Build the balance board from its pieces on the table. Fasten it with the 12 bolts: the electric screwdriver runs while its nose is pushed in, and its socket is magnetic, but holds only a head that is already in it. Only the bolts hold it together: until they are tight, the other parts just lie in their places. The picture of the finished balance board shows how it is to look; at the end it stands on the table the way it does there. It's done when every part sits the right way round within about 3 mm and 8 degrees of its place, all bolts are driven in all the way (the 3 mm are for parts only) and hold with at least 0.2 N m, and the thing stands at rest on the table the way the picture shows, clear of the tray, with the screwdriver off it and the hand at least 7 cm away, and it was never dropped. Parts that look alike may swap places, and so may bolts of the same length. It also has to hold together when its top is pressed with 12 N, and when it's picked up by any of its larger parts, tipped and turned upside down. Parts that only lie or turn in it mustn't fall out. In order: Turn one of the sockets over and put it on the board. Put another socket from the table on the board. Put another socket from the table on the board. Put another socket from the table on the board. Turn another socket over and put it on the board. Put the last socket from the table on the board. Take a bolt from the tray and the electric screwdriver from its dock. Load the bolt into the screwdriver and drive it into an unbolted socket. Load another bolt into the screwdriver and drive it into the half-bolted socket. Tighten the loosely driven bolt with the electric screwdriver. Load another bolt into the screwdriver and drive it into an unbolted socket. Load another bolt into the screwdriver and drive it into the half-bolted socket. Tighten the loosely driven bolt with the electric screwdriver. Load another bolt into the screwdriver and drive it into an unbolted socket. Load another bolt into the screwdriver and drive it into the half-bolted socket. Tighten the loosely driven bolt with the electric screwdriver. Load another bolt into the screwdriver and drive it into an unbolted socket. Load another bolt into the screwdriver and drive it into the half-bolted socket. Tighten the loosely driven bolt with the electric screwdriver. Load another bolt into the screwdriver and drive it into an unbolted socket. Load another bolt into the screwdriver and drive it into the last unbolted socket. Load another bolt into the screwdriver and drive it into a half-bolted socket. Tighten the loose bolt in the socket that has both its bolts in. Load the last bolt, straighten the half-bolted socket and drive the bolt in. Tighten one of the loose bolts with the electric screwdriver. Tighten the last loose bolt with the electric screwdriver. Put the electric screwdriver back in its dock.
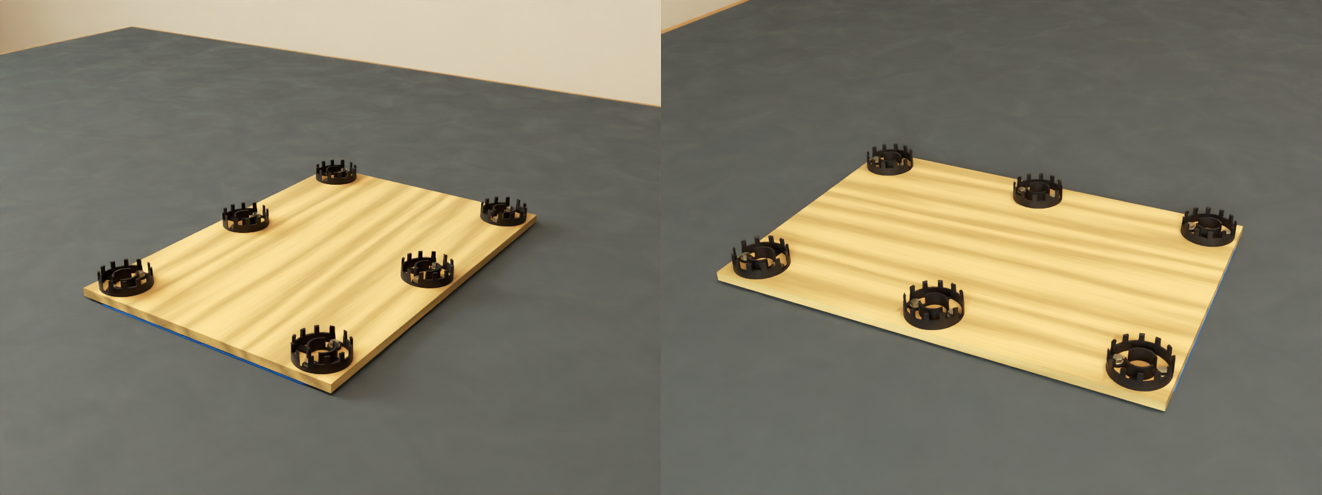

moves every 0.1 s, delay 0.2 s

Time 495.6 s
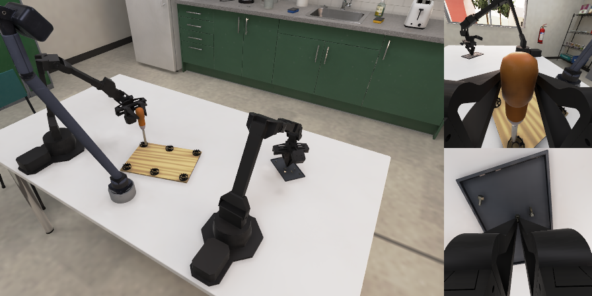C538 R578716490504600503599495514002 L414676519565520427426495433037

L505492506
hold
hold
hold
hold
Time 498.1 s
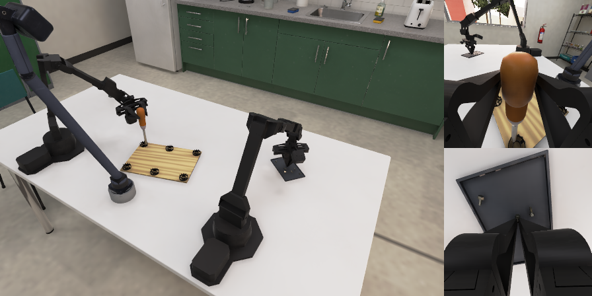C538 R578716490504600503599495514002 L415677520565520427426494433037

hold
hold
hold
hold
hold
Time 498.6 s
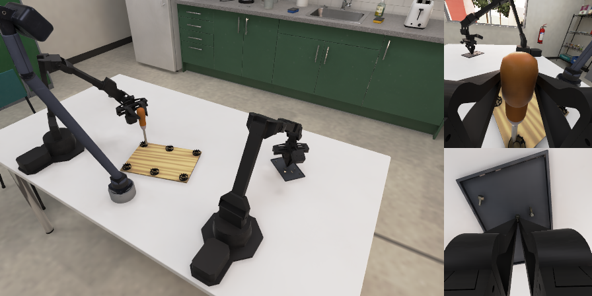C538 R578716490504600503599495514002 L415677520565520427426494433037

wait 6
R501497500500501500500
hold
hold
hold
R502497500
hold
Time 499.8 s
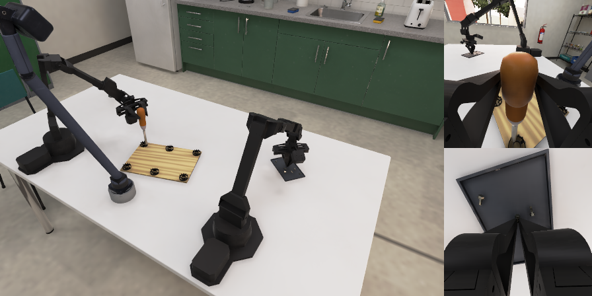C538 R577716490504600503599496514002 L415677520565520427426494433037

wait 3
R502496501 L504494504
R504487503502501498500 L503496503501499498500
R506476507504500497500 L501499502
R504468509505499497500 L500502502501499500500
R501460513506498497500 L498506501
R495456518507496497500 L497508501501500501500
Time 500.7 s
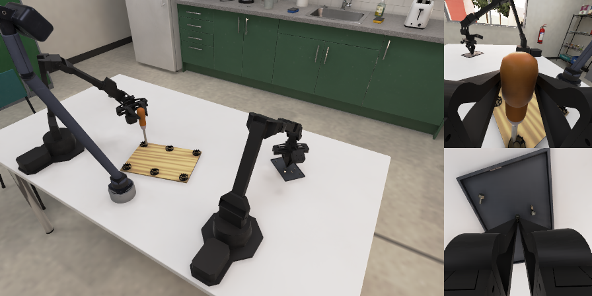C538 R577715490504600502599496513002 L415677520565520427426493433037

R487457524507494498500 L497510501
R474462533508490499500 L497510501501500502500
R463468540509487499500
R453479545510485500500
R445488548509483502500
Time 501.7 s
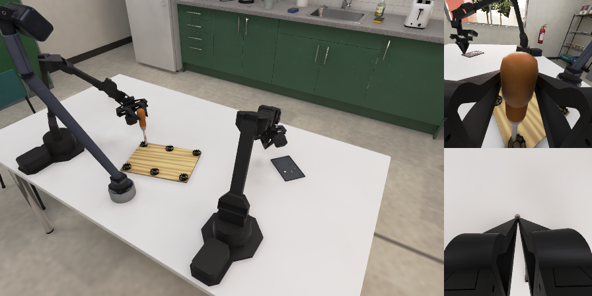C538 R551705511497599515592497539002 L415678520565520427426493433037

R427488533509483504500 L497508501
R426488529509484504500
R425488525509484504500
R424488521509484505500 L497508500
R424488517509484505500
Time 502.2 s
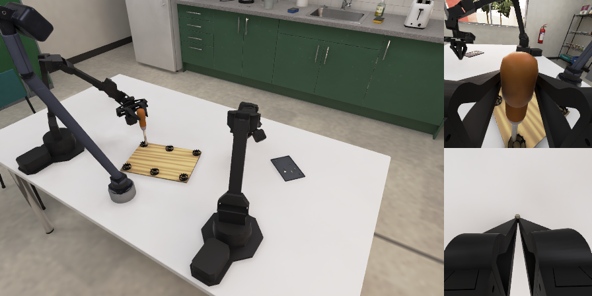C538 R520705523486597522580498559002 L415678520565520427426493433037

R424488514509485505500 L497508500
R423487512509485506500
R423487508508485506500 L497508500
R423487503508484506500
R421485499508485506500
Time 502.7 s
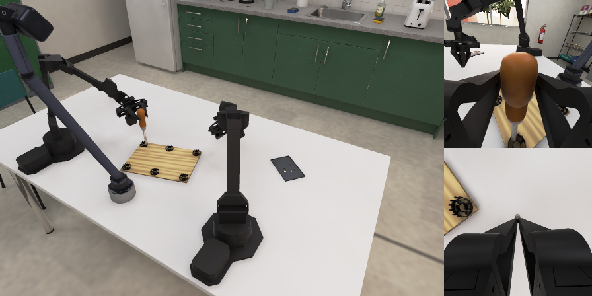C538 R494704526476594525568498573002 L415678520565520427427494432037

R419484496508485506500
R419485492507485507500
R421487489507485507500 L496508500
R424488486506486507500
R426489483506486507500 L497508500
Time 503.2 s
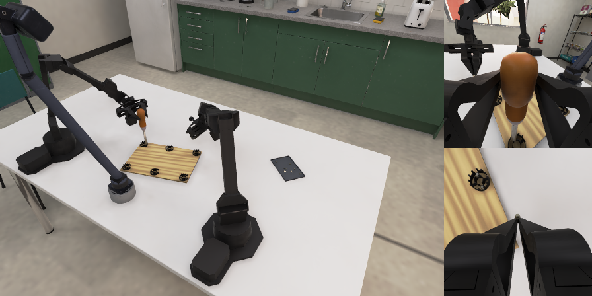C538 R465702524464590525553498585002 L415678520565520427427494432037

R427489480506487507500
R429489479506487507500
R434493480505489506500
R439499484505490506500 L498508500
R448505491504493505500
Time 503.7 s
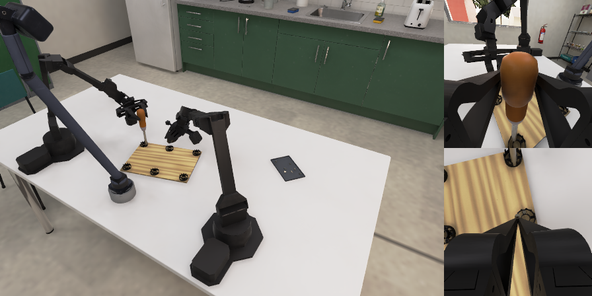C538 R438702515453586521537497593002 L415679520565520427427494432037

R458509499504495504500
R469510504
R478509507
R484505507
R488501507
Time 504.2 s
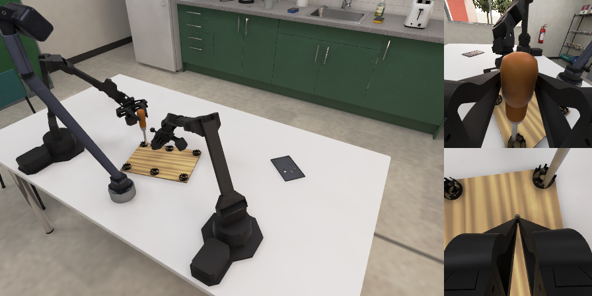C538 R421708511448584519530497595002 L415679520565520427427494432037

R491499505502499502500
R494498503502499501500
R496497501501499501500
R497496501
hold
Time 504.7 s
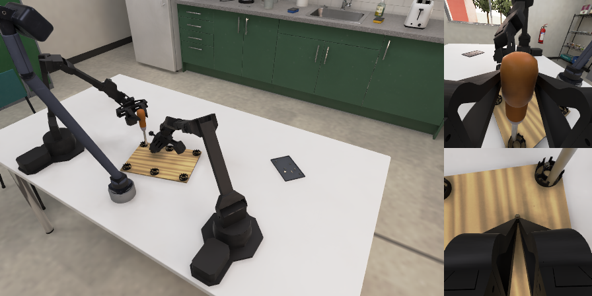C538 R420713512448584519530497595002 L415679520566520427427494432037

R497497501501499500500
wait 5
L499501500501500500500
L501492501502500498500
L503486502502500497500
L504481502502500496500
L504478502
L504474503501499496500
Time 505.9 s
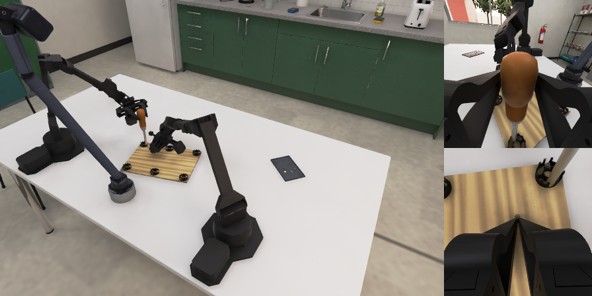C538 R419713512448584518529497596002 L415678520566520427427494432037

L504469503
L504464503
L504466502501499494500
L504470502
L504474502
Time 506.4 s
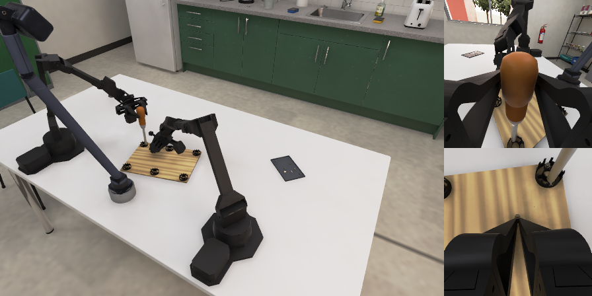C538 R419713512448584518529497596002 L415675520565521427427493432037

hold
L503480502
hold
hold
hold
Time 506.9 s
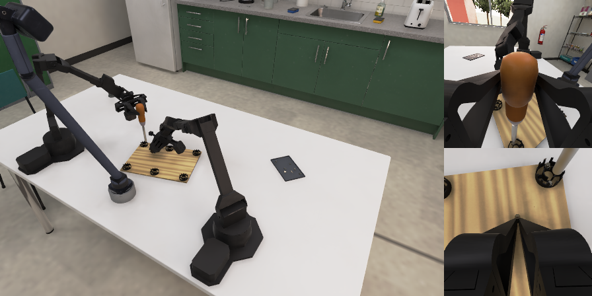C538 R419713512448584518529497596002 L415671520566520427427494432037

L503482502
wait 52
L501484502
L498486502500499496500
L493487503500500497500
L488486507
L484486509501500497500
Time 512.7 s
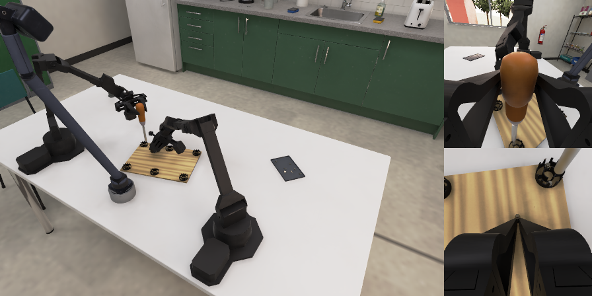C538 R419713512448584518529497596002 L415671520566520428427494432037

L483486511502499496500
L484488509
L488490505502500496500
L492494501
L496498498500501498500
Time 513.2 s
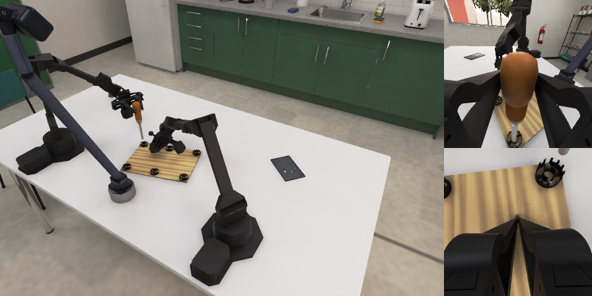C538 R419713512448584518529497596002 L410671523566521428427494432037

L498499497
L500499497
hold
hold
L501495498
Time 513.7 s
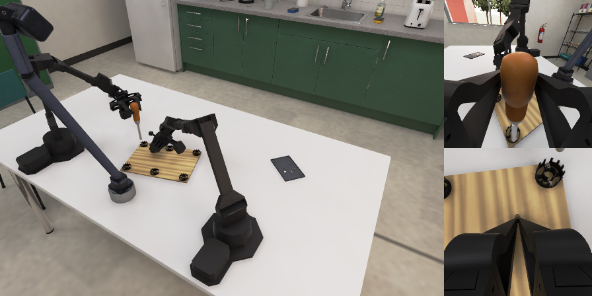C538 R419713512448584518529497596002 L408672523566521428427495432037

hold
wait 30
L502495498
L502498496
L502500495
L502503494
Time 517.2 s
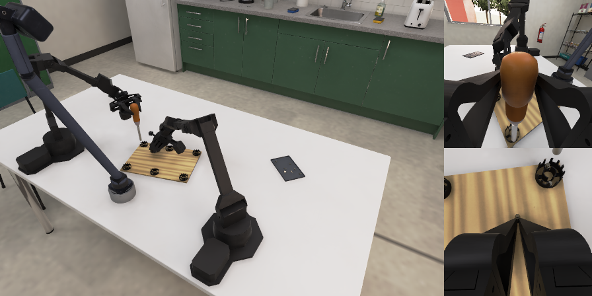C538 R419713512448584518529497596002 L408673523565521427427495432037

L502502494
L502501496
hold
hold
L501496499
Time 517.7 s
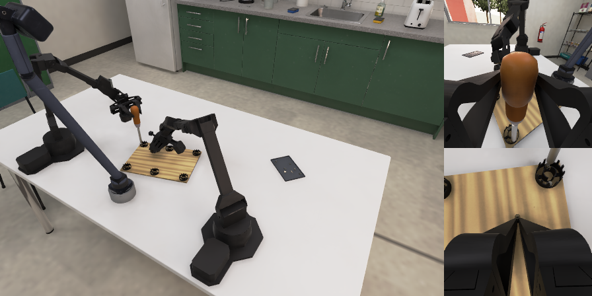C538 R419713512448584518529497596002 L408676521565521427426495432037

L501496499
hold
hold
L502495499
hold
hold
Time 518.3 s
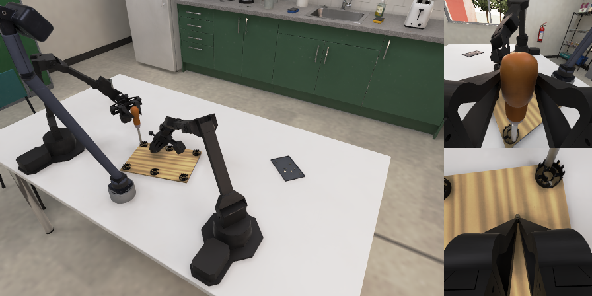C538 R419713512448584518529497596002 L408676521565521427426495432037

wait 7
L502496499
L502496500
L502496500
L502496500
hold
L502495500
L502496500
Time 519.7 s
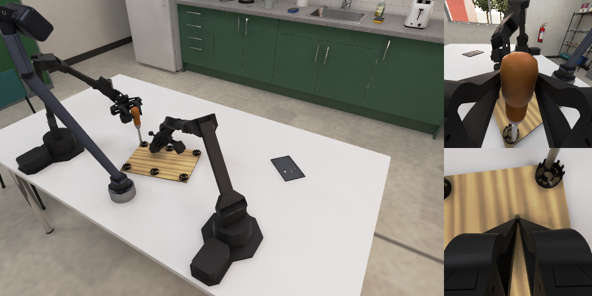C538 R419713512448584518529497596002 L408677521565521427427495432037

hold
hold
hold
hold
hold
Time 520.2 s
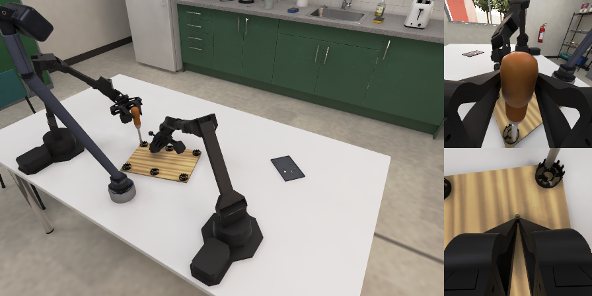C538 R419713512448584518529497596002 L408677521566521427427495432037

hold
hold
hold
hold
hold
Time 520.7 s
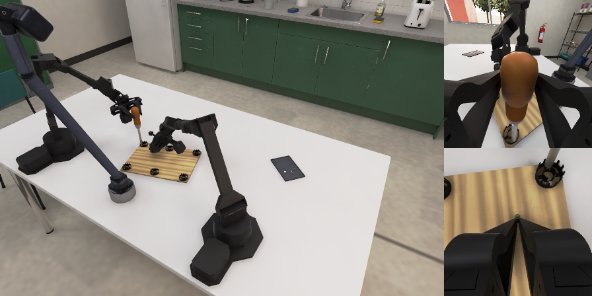C538 R419713512448584518529497596002 L408677521566521427427495432037

hold
hold
L501497499
L500498499500500499500
L499501499
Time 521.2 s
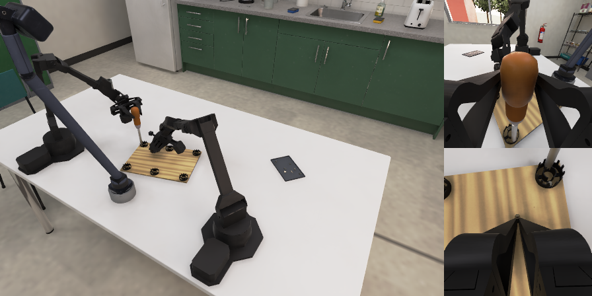C538 R419713512448584518529497596002 L408677521566521427427495432037

L498504499500500500500
L497506499
L497508499501500501500
L497508499501500502500
L498508499
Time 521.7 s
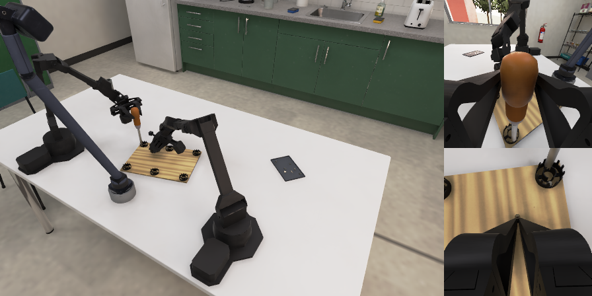C538 R419713512448584518529497596002 L408677521566520427427495432037

hold
L498507500
L497507500
hold
hold
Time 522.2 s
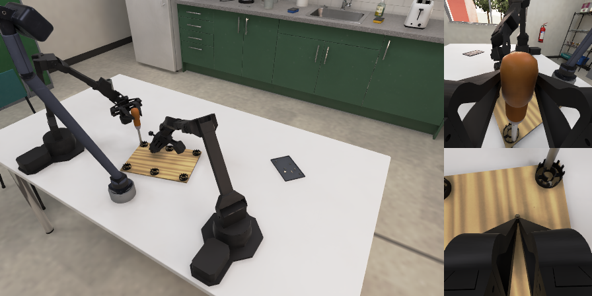C538 R419713512448584518529497596002 L408678521566521428427495432037

hold
hold
hold
hold
L498506500
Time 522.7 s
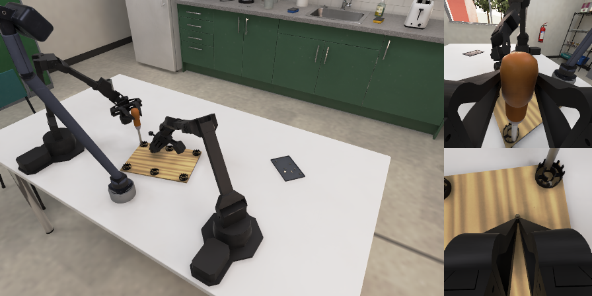C538 R419713512448584518529497596002 L408678521566521428427495432037

hold
L498505500
hold
L498505500
hold
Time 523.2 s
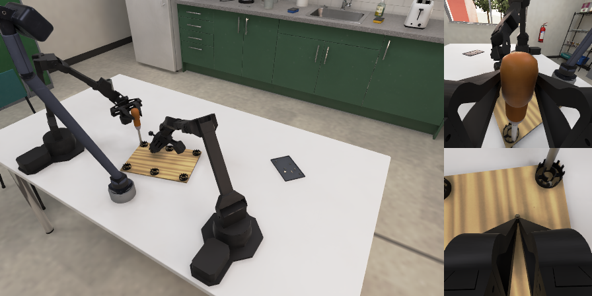C538 R419713512448584518529497596002 L408678521566521428427495432037

hold
L498506499
hold
L497506499
hold
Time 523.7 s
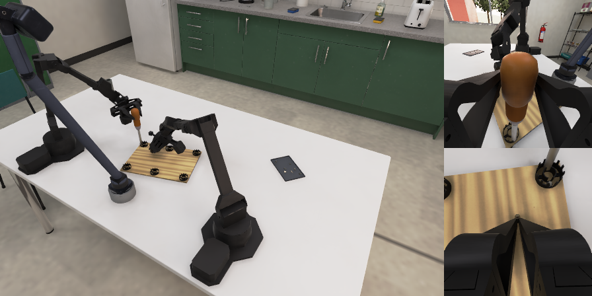C538 R419713512448584518529497596002 L408678521566521428427495432037

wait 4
L498506499
hold
hold
hold
L497507499
hold
hold
hold
L498507500
hold
hold
hold
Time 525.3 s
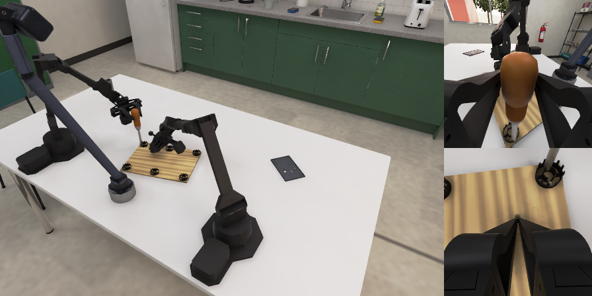C538 R419713512448584518529497596002 L408679521566521428427495432037

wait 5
L499502500501500501500
L501494502501500499500
L503487503502500497500
L504483503
L504480503502499496500
L504477503
L503472503
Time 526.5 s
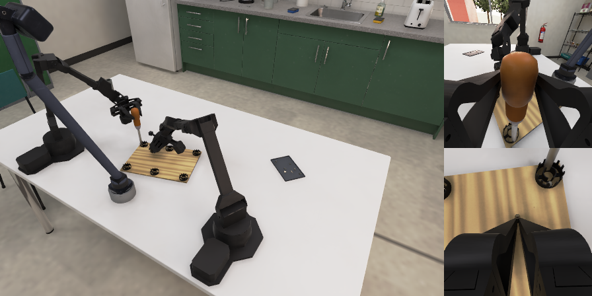C538 R419713512448584518529497596002 L408678521566521428427495432037

L503466503
L503467503501499495500
L504470504
L504474504
hold
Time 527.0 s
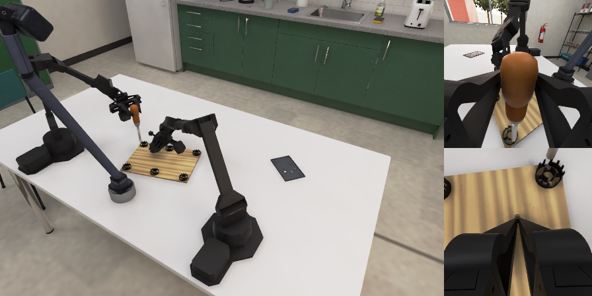C538 R419713512448584518529497596002 L408672521566521428427495431037

hold
hold
L503483503501499495500
hold
hold
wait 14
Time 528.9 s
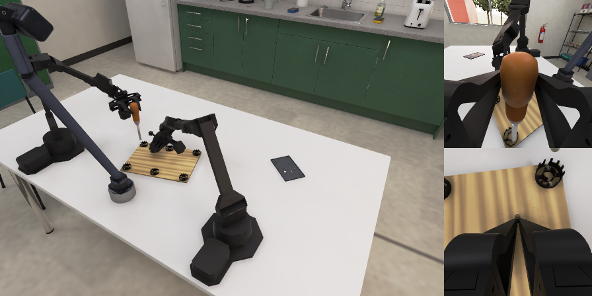C538 R419713512448584518529497596002 L409671521566521428427495431037

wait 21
R499495500
R500487502502501501500 L503481502
R502477503503501502500 L505477501501500495500
R503469501503500504500 L510470500502500495500
R505462499502499505500 L517463499
R505456497502498509500 L524454496503500495500
R506455494500497512500 L529445493503501495500
R506457490500497517500 L535439489
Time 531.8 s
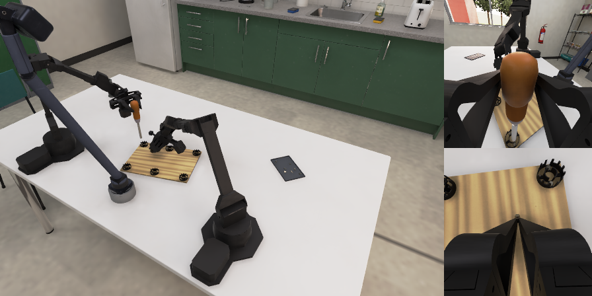C538 R420710511447583517528498596002 L411667522567522429428495431037

R505458488499497521500 L539435486502500495500
R505458490501499524500 L540430483
R506457493502501526500 L537427482500499494500
R508456499505504527500 L532432481
R511455503507507527500 L526441481499499493500
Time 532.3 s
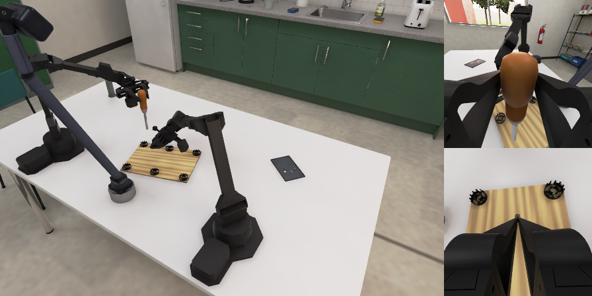C538 R422701505430570511521506598002 L425649517567523429428495431037

R515455509509510526500 L520455482
R519455513511513524500 L515467484498500494500
R521456517512515521500 L510484487
R521459519513516518500 L506497490498500497500
R515468519511514515500 L504501493
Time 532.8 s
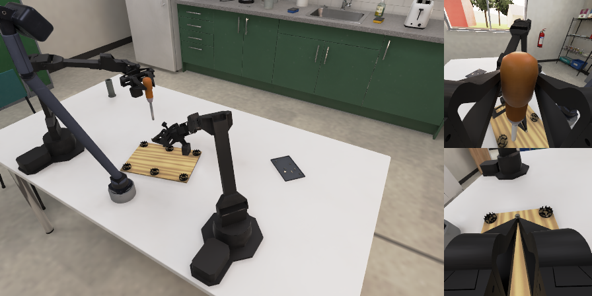C538 R427691506413544523528504596002 L433635511568520429428497431037

R508477518508512511500 L501502494
R499481517506509508500
R493482516505507506500
R489485513
R486486509 L500491498
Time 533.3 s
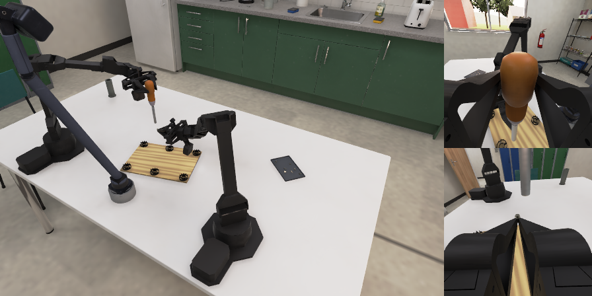C538 R431684513413527541543500590002 L435638509568519429428497430037

R488486506
R492487504502500502500
hold
hold
R496489503
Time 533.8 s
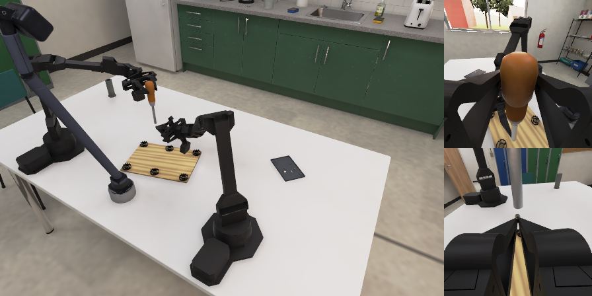C538 R428683515414526544545499589002 L435639509568519429428497430037

hold
hold
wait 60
L499491497
L498494496
L498497496
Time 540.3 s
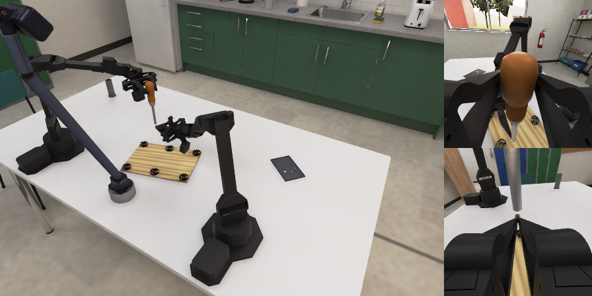C538 R428683515414526544545500589002 L435639509568520429428497430037

L498497496
L499495497
hold
L500491499499501498500
hold
